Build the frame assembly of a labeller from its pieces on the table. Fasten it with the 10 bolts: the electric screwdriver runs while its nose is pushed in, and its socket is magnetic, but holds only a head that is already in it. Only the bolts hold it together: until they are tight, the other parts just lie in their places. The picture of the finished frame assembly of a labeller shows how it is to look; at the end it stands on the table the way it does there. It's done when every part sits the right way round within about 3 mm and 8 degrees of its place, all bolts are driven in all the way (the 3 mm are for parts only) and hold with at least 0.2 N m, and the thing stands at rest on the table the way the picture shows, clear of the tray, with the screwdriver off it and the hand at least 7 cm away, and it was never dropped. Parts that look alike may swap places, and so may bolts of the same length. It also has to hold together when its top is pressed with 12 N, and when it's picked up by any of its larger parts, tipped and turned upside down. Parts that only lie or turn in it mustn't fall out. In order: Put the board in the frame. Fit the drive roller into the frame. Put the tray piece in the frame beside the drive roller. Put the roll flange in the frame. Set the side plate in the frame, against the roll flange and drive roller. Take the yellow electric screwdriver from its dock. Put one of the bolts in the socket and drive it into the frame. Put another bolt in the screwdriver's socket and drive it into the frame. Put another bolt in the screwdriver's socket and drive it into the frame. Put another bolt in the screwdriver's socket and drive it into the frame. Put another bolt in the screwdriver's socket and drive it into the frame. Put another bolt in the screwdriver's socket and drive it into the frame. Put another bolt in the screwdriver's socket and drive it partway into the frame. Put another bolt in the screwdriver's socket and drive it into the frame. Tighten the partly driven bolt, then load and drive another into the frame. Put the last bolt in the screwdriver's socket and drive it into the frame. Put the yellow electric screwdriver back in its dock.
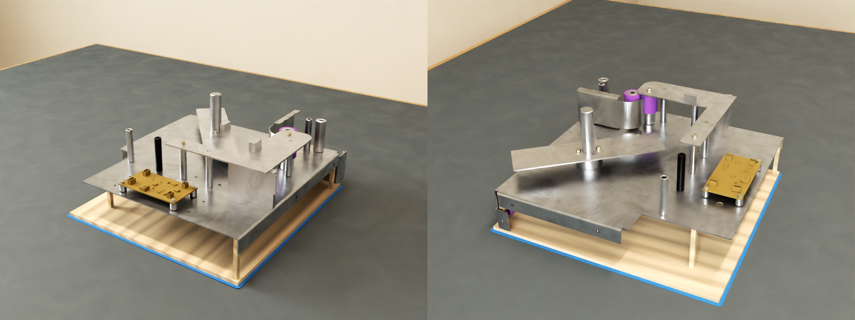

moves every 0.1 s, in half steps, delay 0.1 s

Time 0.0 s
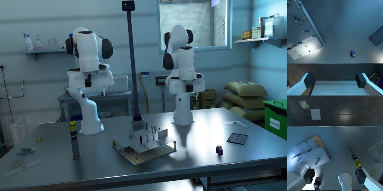C512 R438552491500600500400500490080e400488604 L558575541500600500599500510080e566483653

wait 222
R498500500
R491504505500496500500
R475512513500492500500
R453524526500484500500
R430534537500478500500
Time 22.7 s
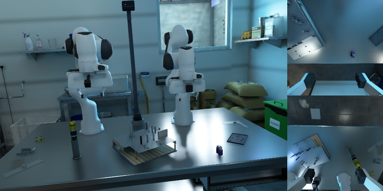C512 R436553492500600500401500487080e400487606 L558575541500600500599500510080e566483653

R415540543500474500500
R409542545500472500500
R407544548500470500500
R407544550500470500500
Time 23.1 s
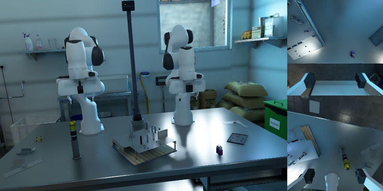C512 R419561501500600500405500469080e395484616 L558575541500600500599500510080e566483653

R407544548500470500500
R409542543500470500500
R411544547500472500500
R412546555500472500500
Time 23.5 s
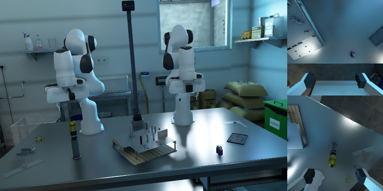C512 R400571511501600499415500447080e391483625 L558575541500600500599500510080e566483653

R415546563500470502500
R420544568500470502500
R424542572500470500500
R424542572500470500500
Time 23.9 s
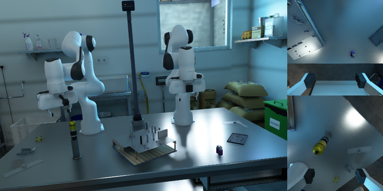C512 R382581523500600499429500430080e388482633 L558575541500600500599500510080e566483653

R423544566500470500500
R425544564500470502500
R425544566500472502500
R426542568500472502500
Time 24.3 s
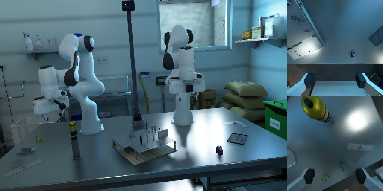C512 R366590538500600499447499415080e385483641 L558575541500600500599500510080e566483653

R423542566502470500500
R423540564502470500500
R423540564500470502500
R423540566500472502500
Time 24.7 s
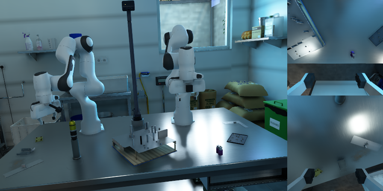C512 R350599551501600499468499405080e383484646 L558575541500600500599500510080e566483653

R426542570500472502500
R428542573500470500500
R431540577500470500500
R435542580502472502500
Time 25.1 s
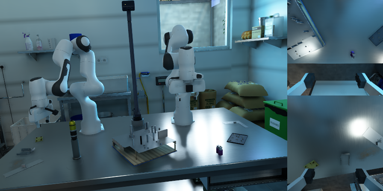C512 R334608566501600498490498400080e381484646 L558575541500600500599500510080e566483653

R438544582502472502500
R438544584500472502500
R438546584500472502500
R443546581500472502500
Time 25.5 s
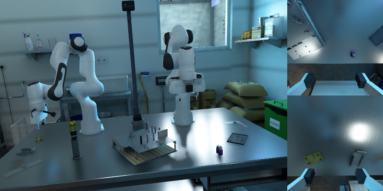C512 R321617583501600498513498401080e377484644 L558575541500600500599500510080e566483653

R455534562502480502500
R469520542502488502500
R478516531502492502500
R480516531500492502500
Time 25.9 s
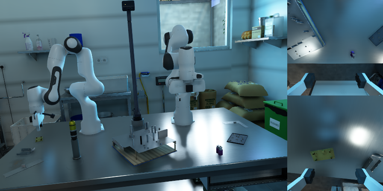C512 R312624597500600499529498404080e373485636 L558575541500600500599500510080e566483653

R479516529500490502500
R479516529502490502500e505506411
R481518525502492502500
R486522520502494500500
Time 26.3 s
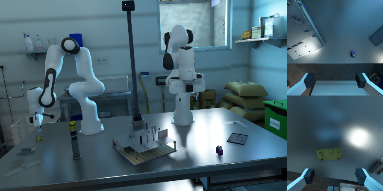C512 R308627604500600499536499407080e372485623 L558575541500600500599500510080e566483653

R488524518502494500500e478516452
R488524520502494500500e468514484
R490520515
R491514509500498502500
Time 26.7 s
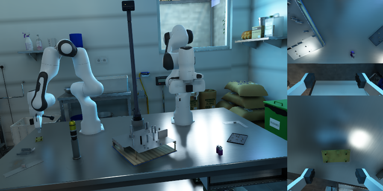C512 R305632608500600500540500409080e368488613 L558575541500600500599500510080e566483653

hold
R498502502
hold
R500500500
